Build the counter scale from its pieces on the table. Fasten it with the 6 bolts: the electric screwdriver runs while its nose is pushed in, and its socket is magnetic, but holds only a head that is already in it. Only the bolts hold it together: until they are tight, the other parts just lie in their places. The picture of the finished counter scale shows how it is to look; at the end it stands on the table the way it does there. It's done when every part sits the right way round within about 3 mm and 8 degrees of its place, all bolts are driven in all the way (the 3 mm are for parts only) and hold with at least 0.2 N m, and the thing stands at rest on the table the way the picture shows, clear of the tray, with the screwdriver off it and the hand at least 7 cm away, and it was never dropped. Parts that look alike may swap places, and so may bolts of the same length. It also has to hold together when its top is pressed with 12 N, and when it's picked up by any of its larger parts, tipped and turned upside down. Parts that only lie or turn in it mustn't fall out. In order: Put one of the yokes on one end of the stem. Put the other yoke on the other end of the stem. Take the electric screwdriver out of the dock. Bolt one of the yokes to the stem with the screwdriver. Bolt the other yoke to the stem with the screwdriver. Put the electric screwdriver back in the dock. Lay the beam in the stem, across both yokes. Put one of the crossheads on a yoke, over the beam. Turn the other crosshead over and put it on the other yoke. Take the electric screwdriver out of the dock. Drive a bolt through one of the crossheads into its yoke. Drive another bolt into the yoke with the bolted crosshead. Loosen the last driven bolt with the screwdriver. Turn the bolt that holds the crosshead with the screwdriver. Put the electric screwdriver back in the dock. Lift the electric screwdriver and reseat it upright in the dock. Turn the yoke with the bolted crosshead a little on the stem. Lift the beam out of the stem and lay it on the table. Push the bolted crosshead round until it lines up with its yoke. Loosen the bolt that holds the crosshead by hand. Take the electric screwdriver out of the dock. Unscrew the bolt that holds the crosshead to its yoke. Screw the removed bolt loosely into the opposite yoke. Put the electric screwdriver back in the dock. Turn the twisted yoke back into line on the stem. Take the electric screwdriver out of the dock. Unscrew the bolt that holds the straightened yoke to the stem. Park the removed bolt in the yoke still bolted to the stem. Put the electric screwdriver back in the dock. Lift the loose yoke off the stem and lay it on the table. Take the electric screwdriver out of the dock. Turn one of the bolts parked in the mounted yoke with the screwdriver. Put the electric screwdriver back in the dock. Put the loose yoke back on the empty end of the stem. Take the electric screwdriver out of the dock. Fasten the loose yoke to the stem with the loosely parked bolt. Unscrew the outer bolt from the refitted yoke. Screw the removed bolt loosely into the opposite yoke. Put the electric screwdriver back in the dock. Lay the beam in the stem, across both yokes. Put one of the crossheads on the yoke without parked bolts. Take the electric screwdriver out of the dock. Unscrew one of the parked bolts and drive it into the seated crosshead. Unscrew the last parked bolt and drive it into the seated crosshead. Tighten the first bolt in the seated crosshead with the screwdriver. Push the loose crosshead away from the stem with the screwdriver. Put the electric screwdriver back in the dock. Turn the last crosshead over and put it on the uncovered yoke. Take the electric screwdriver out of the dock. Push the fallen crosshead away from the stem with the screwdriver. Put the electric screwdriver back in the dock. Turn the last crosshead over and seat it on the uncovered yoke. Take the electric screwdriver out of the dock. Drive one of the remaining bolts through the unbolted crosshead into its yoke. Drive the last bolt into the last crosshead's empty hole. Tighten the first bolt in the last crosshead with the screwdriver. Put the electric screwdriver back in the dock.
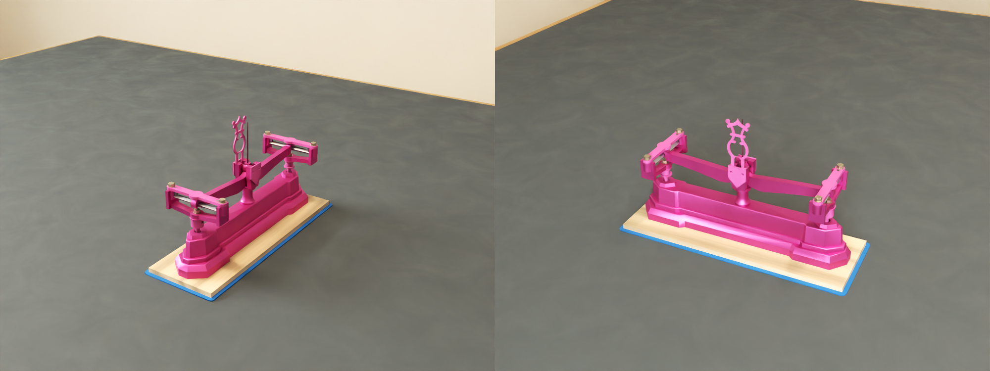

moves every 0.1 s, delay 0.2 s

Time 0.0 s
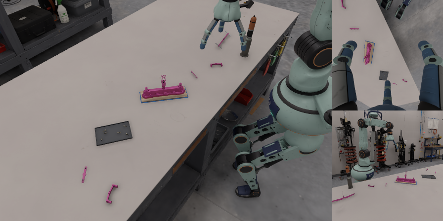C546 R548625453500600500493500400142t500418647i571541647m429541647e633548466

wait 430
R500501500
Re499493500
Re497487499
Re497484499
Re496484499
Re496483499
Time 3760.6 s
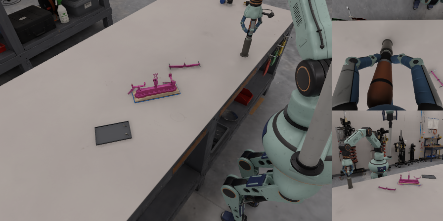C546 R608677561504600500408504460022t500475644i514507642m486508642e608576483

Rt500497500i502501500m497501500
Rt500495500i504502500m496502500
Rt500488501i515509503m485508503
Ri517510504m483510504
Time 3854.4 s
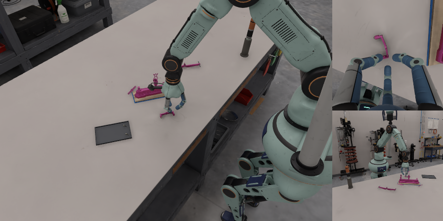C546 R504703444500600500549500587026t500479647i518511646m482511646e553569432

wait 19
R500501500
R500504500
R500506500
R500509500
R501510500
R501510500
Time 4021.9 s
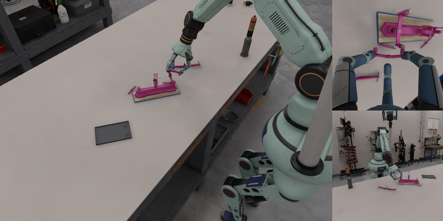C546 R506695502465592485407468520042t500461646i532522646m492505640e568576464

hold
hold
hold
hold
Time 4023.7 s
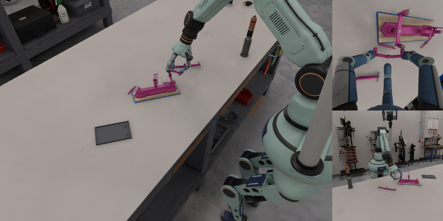C546 R506695502465592485407468520042t500461646i532522646m492505640e568576464

Rt499517495
Rt499517495
Rt499517495
Rt499517495
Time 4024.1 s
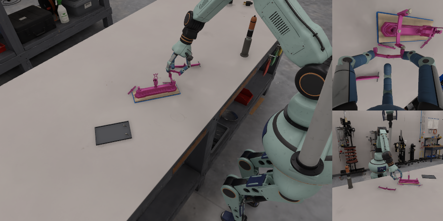C546 R506695502465592485407468520042t500461646i532522646m492505640e568576464

Rt499517495
Rt499517495
Rt499517495
Rt499517495
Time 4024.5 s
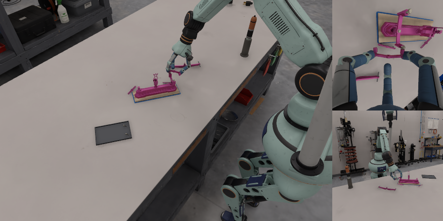C546 R506695502465592485407468520042t500461646i532522646m492505640e568576464

Rt499517495
Rt499517495
Rt499517495
Rt499517495
Rt499517495
Rt499517495
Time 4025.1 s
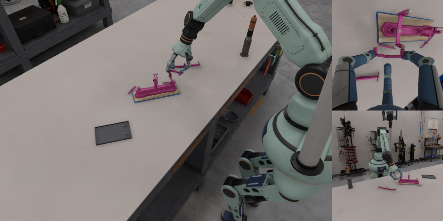C546 R506695502465592485407468520042t500461646i532522646m492505640e568576464

Rt499517495
Rt499517495
Rt499517495
Rt499517495
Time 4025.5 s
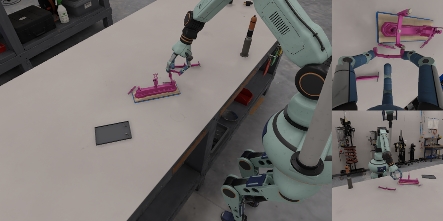C546 R506695502465592485407468520042t500461646i532522646m492505640e568576464

Rt499517495
Rt499517495
Rt499517495
Rt499517495
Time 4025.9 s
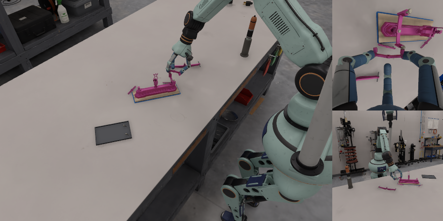C546 R506695502465592485407468520042t500461646i532522646m492505640e568576464

Rt499517495
Rt499517495
Rt499517495
Rt499517495
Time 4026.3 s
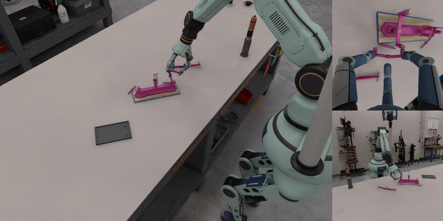C546 R506695502465592485407468520042t500461646i532522646m492505640e568576464

Rt499517495
Rt499517495
Rt499517495
Rt499517495
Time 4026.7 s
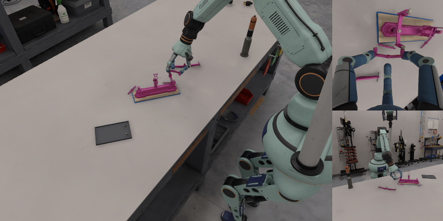C546 R506695502465592485407468520042t500461646i532522646m492505640e568576464

Rt499517495
Rt499517495
Rt499517495
Rt499517495
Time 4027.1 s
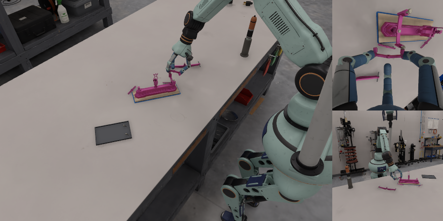C546 R506695502465592485407468520042t500461646i532522646m492505640e568576464

Rt499517495
Rt499517495
R500500500t499517495
Rt499517495
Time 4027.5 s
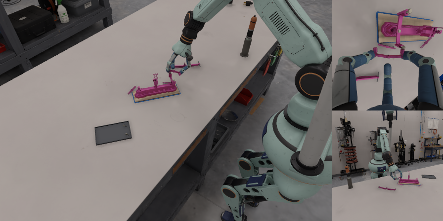C546 R506695502465592485407468520042t500461646i532522646m492505640e568576464

R500500501t499517495
Rt499517495
R499499502t499517496
R499499503t499517496
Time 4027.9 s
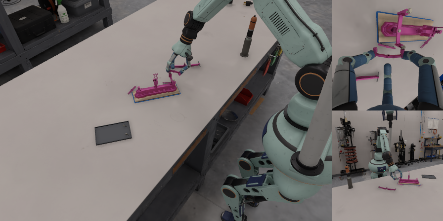C546 R506695502465592484407468520042t500461646i533521646m492505640e568577464

R499500504t499517496i485479493
R499500505t499517496
R499500504i483480493
R499499504t499517495
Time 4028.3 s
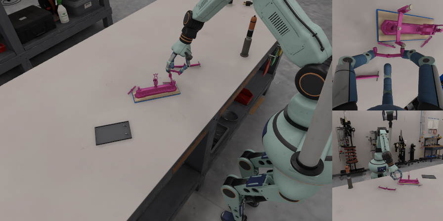C546 R505695504465592484407468520043t500461646i534520646m492505640e568578464

R498496504t499517495
R498492505t499517495
R498489506t499517495
R499489505t499517495i482481492
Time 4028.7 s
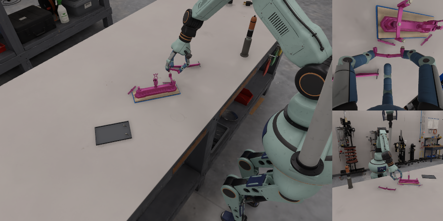C546 R504693506465592485407468520043t500461646i534520646m492505640e568578465

R499490504t499517495
R499493503t499517495
R499496502t499516496
R500499501t499516496
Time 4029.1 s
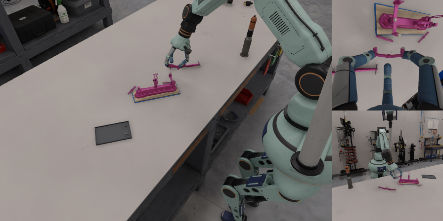C546 R504689508465592485407468520043t500461646i533521646m492505640e569577464

Rt499516496
hold
hold
hold
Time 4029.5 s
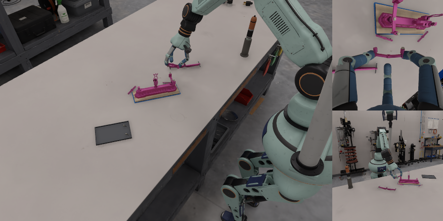C546 R504689508465592485407468520043t500461646i533521646m492505640e569577464

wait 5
Rt499517495
Rt499517495
Ri482480493
hold
hold
Rt499517495
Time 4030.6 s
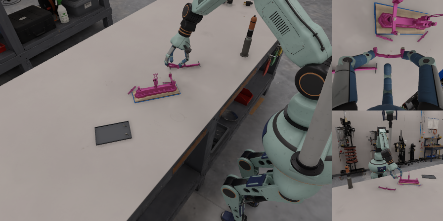C546 R504689508465592485407468520042t500461646i533522646m492505640e569577464

Rt499517495
Rt499517495
Rt499517495
Rt499517495
Rt499517495
Rt499517495
Rt499517495
Rt499517495
Rt499517495
Rt499517495
Rt499517495i484479492
R500497499t499517495
R500491497501501500500t499517495
R499484493501502499500t499517495
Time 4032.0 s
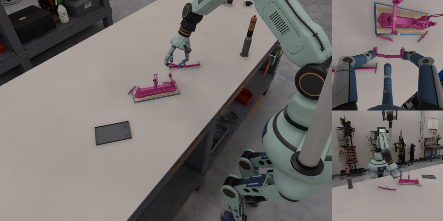C546 R504688508465592485407468520042t500461646i532522646m492505640e569576464

R498475486501503497500t499517495
R497471477501503496500t499517495
R496470467501503495500t499517495
R494477459500502494500t499517495
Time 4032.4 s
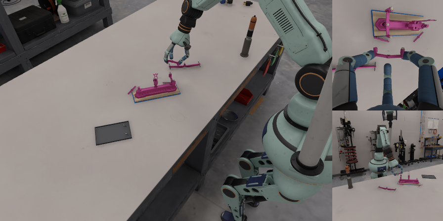C546 R503678502467594488407471523042t500461646i532522646m492505640e571568457

R493486454499500494500t499517495
R493496452498499493500t499517495
R492505451498498492500t499517495
R491513452498497492500t499517495
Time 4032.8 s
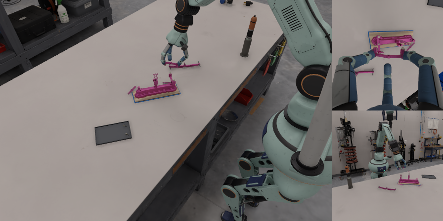C546 R501672482476596488405480524042t500461646i532522646m492505640e571560446

R492520455498497492500t499517495
R493527458498498491500t499517495
R494533461499499491500t499517495
R494538465500499491500t499517495
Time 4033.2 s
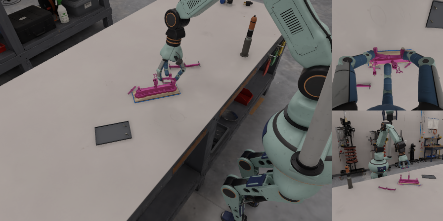C546 R499679464487598486403491521042t500461646i532522646m492505640e566561441

R495541471500500490500t499517495
R496541478501501491500
R498538485501502493500
R499531492501502496500
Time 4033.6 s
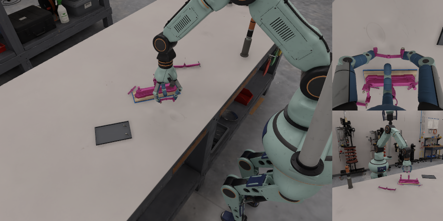C546 R497698449504599486402507521042t500461646i532522646m492505640e552574437

R500523497501501498500
R500515499
R500509500
R500505500
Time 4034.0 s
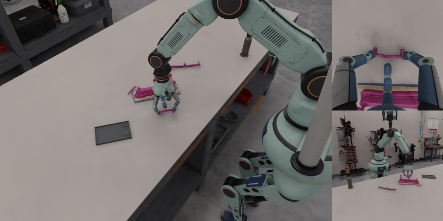C546 R497709447508599487403511523042t500461646i532522646m492505640e546581437

hold
Ri484479493
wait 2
Rt499517495
Rt499517495
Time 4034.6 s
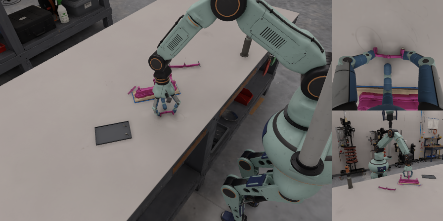C546 R497710447508599487403511523042t500461646i532522646m492505640e546582437

Rt499517495
Rt499517495
Rt499517495
Rt499517495
Rt499517495
Rt499517495
Rt499517495
Rt499517495
Rt499517495
Rt499517495
Ri485479493
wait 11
R500501500500500499500
R499502500
R499503500499499499500
R499503500
R500500500500500500500
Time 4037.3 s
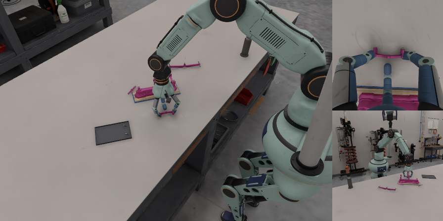C546 R496710447509599487403512523042t500461646i532522646m492505640e545583437

Rt499517495
hold
hold
hold
